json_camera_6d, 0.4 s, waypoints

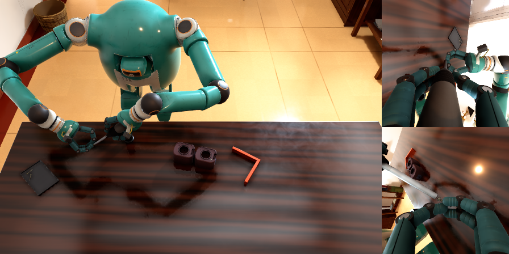R -390 72 1286, 70 51 51, -63 77 9, 0, tips 0 -5 129, 12 4 130, -12 3 130. L -292 20 1194, -69 41 59, -71 -50 -49, 24, tips 0 20 145, 12 -19 147, -12 -22 147. Base. Camera 1935, 1 -64 -77
{"right": {"position": [-0.390, 0.072, 1.286], "rotation": [0.345, 0.384, -0.856, -0.631, 0.771, 0.092], "gripper": 0.000, "thumb": [0.000, -0.005, 0.129], "index": [0.012, 0.004, 0.130], "middle": [-0.012, 0.003, 0.130]}, "left": {"position": [-0.292, 0.020, 1.194], "rotation": [-0.090, 0.764, -0.640, -0.714, -0.497, -0.493], "gripper": 0.024, "thumb": [0.000, 0.020, 0.145], "index": [0.012, -0.019, 0.147], "middle": [-0.012, -0.022, 0.147]}, "base": [0.000, 0.000, 0.000]}

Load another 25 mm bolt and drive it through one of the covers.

{"right": {"position": [-0.387, 0.071, 1.283], "rotation": [0.345, 0.384, -0.857, -0.630, 0.771, 0.091], "gripper": 0.000, "thumb": [0.000, -0.001, 0.127], "index": [0.012, 0.001, 0.129], "middle": [-0.012, 0.002, 0.129]}, "left": {"position": [-0.292, 0.020, 1.193], "rotation": [-0.046, 0.793, -0.607, -0.715, -0.451, -0.534], "gripper": 0.008, "thumb": [0.000, 0.002, 0.137], "index": [0.012, -0.005, 0.141], "middle": [-0.012, -0.006, 0.142]}, "base": [0.000, 0.000, 0.000]}
